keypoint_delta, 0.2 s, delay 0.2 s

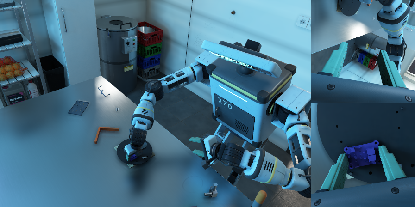R -72 1081 942, -16 97 20, 81 1 59, 52. L 213 805 776, -55 50 67, -33 -86 38, 51. Base. Camera 1113, 3 60 80, 100 -5 0

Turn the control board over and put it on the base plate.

R500502500504499504497499498 L500500500
